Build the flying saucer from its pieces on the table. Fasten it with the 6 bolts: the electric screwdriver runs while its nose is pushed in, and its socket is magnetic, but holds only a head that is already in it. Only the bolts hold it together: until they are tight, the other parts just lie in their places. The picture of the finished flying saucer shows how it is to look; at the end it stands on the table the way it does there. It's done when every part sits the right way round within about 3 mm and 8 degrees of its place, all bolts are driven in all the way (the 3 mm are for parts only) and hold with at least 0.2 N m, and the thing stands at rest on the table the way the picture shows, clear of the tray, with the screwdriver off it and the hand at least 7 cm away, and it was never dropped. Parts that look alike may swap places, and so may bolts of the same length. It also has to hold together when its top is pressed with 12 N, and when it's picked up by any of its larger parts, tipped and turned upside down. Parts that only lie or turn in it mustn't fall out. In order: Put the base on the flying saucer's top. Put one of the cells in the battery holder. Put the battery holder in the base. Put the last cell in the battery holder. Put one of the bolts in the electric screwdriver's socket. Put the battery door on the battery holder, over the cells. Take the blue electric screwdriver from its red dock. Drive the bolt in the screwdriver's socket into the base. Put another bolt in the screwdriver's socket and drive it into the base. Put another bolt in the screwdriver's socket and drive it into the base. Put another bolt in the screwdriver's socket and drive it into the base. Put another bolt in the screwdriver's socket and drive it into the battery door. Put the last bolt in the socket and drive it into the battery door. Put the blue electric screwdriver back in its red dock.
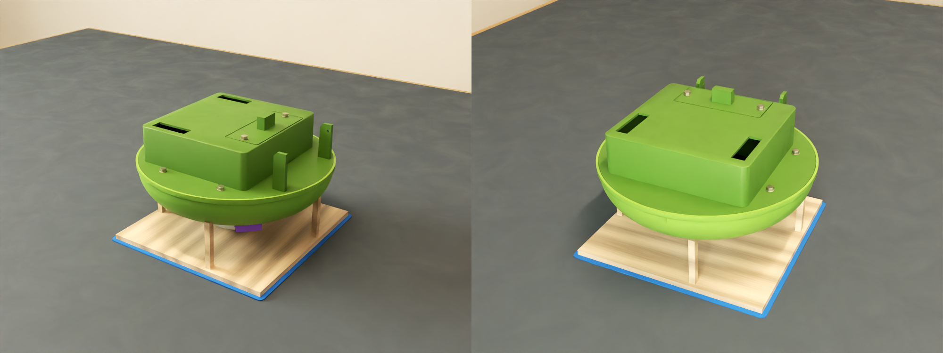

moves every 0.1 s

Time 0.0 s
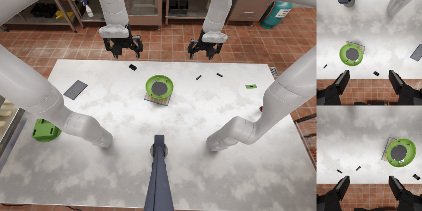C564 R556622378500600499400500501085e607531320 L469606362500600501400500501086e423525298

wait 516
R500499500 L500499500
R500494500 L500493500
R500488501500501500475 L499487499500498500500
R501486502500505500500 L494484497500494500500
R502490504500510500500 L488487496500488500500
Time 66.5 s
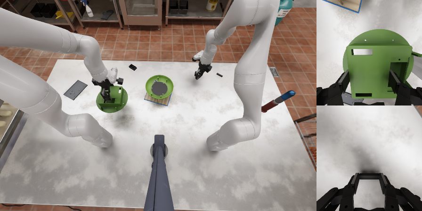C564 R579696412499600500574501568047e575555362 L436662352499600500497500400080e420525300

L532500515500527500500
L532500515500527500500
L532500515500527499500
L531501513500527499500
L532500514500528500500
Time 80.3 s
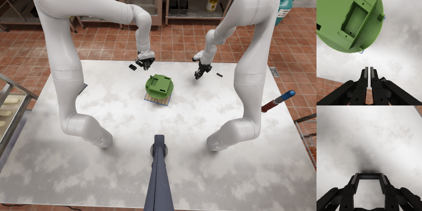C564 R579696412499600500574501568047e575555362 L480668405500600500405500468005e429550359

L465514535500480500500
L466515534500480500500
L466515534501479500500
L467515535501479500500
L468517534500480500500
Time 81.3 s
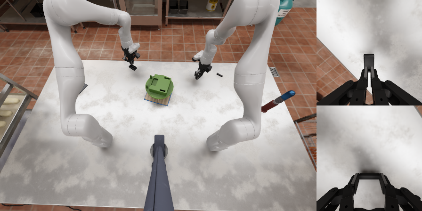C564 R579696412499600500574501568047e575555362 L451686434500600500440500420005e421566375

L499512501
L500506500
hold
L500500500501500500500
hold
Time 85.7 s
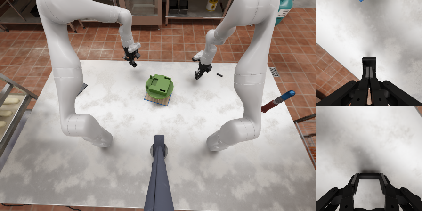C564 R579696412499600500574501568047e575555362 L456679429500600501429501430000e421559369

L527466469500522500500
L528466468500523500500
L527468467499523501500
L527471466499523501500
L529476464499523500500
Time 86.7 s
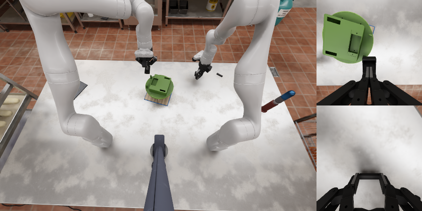C564 R579696412499600500574501568047e575555362 L487655391500600501400500507000e428543350

L528505466499519500500
L520513475499514500500
L513519484500509500500
L505520493
L503516497500501499500
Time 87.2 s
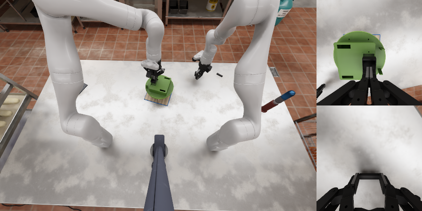C564 R579696412499600500574501568047e575555362 L497662380500600501404499529000e434545352

L500509500
hold
hold
hold
hold
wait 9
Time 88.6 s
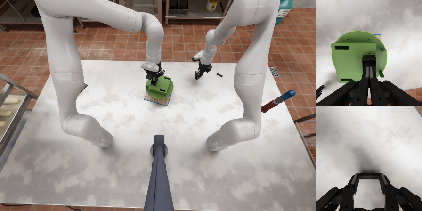C564 R579696412499600500574501568047e575555362 L497664380500600501404500529000e434545353

L501501500501500501500
L501502500503500504500
L501502499505501506500
L501502499506501507500
L500502499506500506500
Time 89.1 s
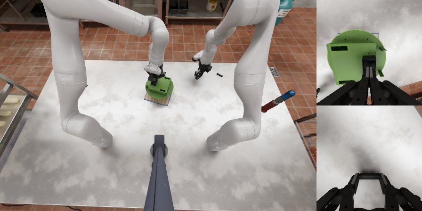C564 R579696412499600500574501568047e575555362 L498665380492599507405490529000e439545352

L500503500504500504500
L500503501
hold
L500502500
L501501499
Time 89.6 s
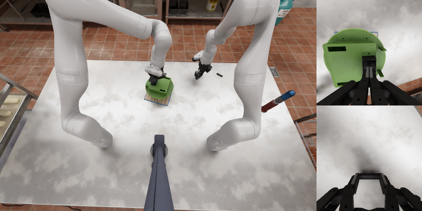C564 R579696412499600500574501568047e575555362 L498666380490599510405487529000e443545351

L501501498499500499500
L500502498497500496500
L498503500495500494500
L497504501494500493500
L498504501495500494500
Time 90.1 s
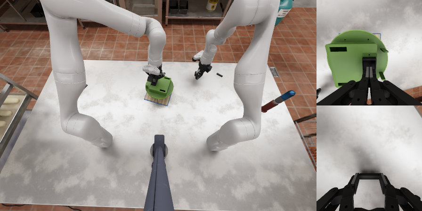C564 R579696412499600500574501568047e575555362 L498667380497600504405496529000e437546353

L499505500497500496500
L500504500
L500505500
L500505500
L500504500
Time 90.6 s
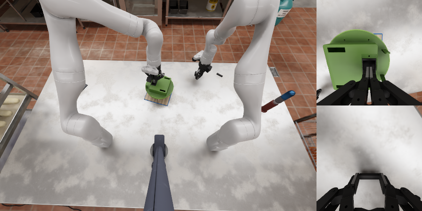C564 R579696412499600500574501568047e575555362 L497670380501600501404500529000e435547355

L500502500
hold
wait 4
L500500500500500500514
hold
hold
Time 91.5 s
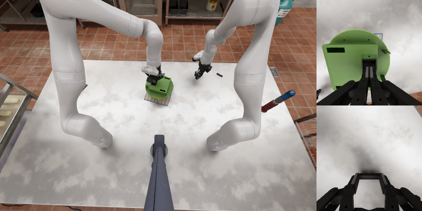C564 R579696412499600500574501568047e575555362 L497670380501600502404500530011e435547355

L500498500500500500497
L500496500
L500491500
L500487500
L500485501
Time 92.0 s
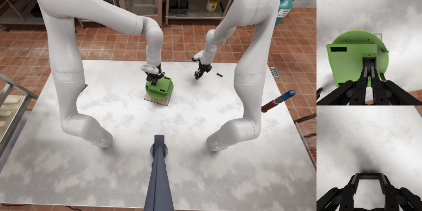C564 R579696412499600500574501568047e575555362 L497667380501600502404500530007e434546354

L500484501500500500507
L501485501
L501487500
hold
hold
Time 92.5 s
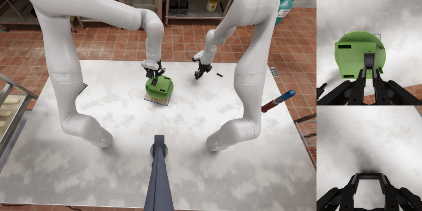C564 R579696412499600500574501568047e575555362 L497660380501600502404500530014e433544351

hold
L500500500
hold
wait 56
R500495500 L499495500
R499489500 L498489500
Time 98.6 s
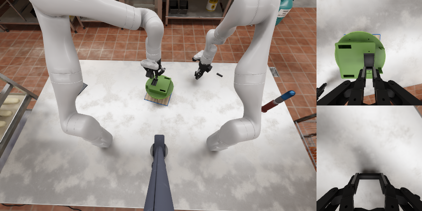C564 R579695412499600500574501568047e575555362 L497659380501600502404500530014e432544351

R497479500500502500500 L488486501
R494473497499505500500 L473489500
R488470496499512499500e483486481 L460492500
R482473493499519499500 L454495499e472486477
R474475491499525500500e469492480 L450496499
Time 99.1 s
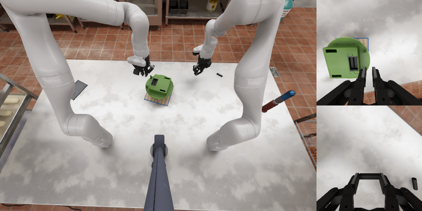C564 R573681409499600500586501550047e569549353 L480654380501600502404500530014e422538343

R471475490498529500500e460495478 L449496499499500500500
R467477489498531500500e453500478 L449495499
R467477489498531499500e452502477 L451496500
R468478488498530499500e455504477 L455495500
R472481489498527499500 L459496499
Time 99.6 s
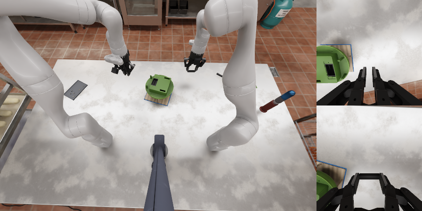C564 R559670404499600498600501502047e547547340 L457652379501600501405500530014e409533329

R475484490498524499500 L464496499
R477485492498522499500e483501486 L466496500
R477485492498522499500 L468496500
R477486492498522499500 L470497500e487500490
R476486492499522500500 L472498501e481502494
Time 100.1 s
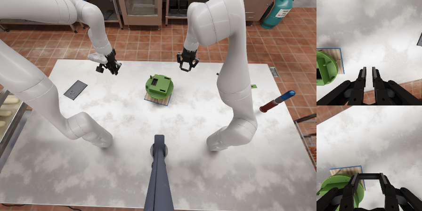C564 R545661398499600496590499457047e538548332 L437650379501600501405500530014e402531320

R475488491499521499500 L476499501e480504497
R476491491498522499500 L483499501e484504499
R475493491498522499500 L487499500
R474495490498523499500 L491500500e491503500
R473498490498523499500
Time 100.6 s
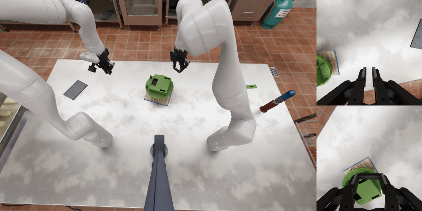C564 R531656393498600494565496424047e531549325 L430649379501600501405500530014e395532318

R473500491498522499500
R473500490498522498500e480511490 L500500500
R472501489498523498500
R472500489498523498500
R472500490499522499500
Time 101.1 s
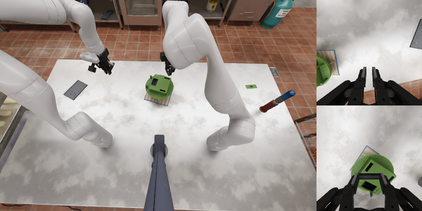C564 R517656387499600491528492404047e521555320 L429649379500600501404500530014e394532318

R472501489499522499500
R472501490498522498500
R472501490498522498500
R472504490498521498500e483514491
R472507490498521499500e480519491
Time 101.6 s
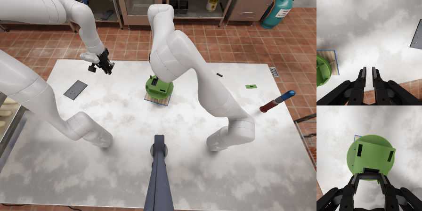C564 R502657381498599490488490401047e513560314 L430649379500600501404500530014e394532318

R476511492498518499500
R483516495499512500500
R492519498499507500500
R497517500
R499510500
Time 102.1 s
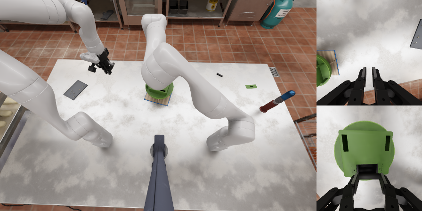C564 R495665379498599488472488405047e506568313 L430649379500600501404500530014e394532318

R500504500
hold
hold
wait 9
R501502500
R501504501501501500500
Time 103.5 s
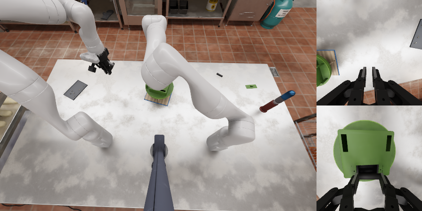C564 R496666379497599488472488405047e506568313 L430649379500600501404500530014e394532318

R501505501
R501504500
R501503500
R500502500
R500501500
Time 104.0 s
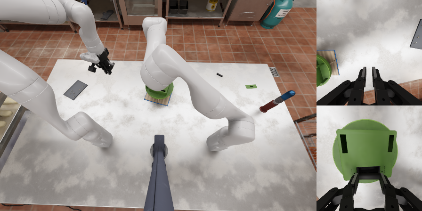C564 R496668380497599489471489405047e506569313 L430649379500600501404500530014e394532318

R500501502
R501501502502500499500
R501501500505500498500
R499501498507500498500
R499502499508500497500
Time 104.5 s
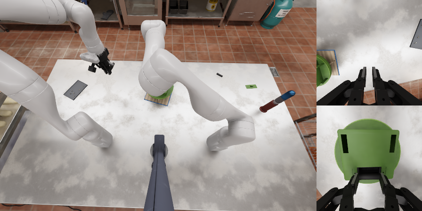C564 R496669380499600496471496404047e505568309 L430649379500600501404500530014e394532318

R500503500507500498500
R500505499
R500504500
hold
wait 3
R500500500500500500515
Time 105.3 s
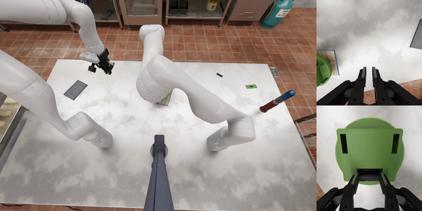C564 R496670380501600501471501404047e503569304 L429649379500600501404500530014e394532318

R500500500500500500508
hold
hold
hold
hold
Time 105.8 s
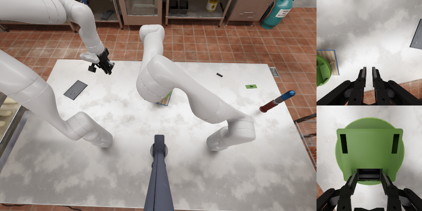C564 R496670380501600501471501404055e503569304 L430649379500600501404500530014e394532318

hold
R500497500
R500492501
R500486501
R500483500
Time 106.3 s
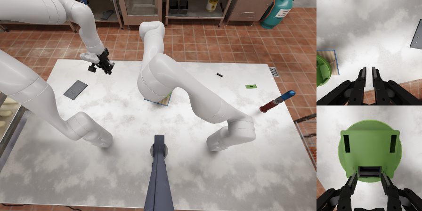C564 R496666380501600501471501404056e505568304 L430649379500600501404500530014e394532318

R499482500
R499483500
R500489500
hold
hold
R501500500
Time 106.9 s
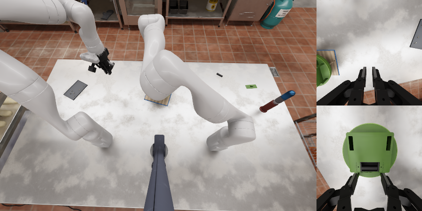C564 R496660380501600501471501404055e507565303 L430649379500600501404500530014e394532318

hold
hold
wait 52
R500498500
R500492500
R502486501500499500505
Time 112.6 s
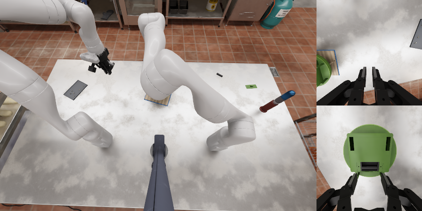C564 R496658380501600501471501404056e507564303 L430649379500600501404500530014e394532318

R509482503500497500500
R518484505500495500500
R531492510500492500500
R541503513500488500500
R548509516500487499500e513492520
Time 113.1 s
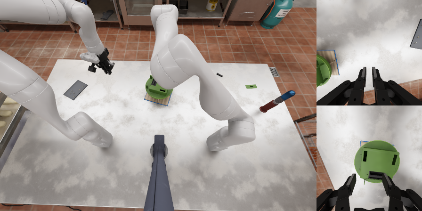C564 R508654384501600501483501401061e514558307 L430649379500600501404500530014e394532318

R547510516500486500500
R548512516500486500500
R550512517500486500500
R550512516500486499500
R551511517500486499500e518496527
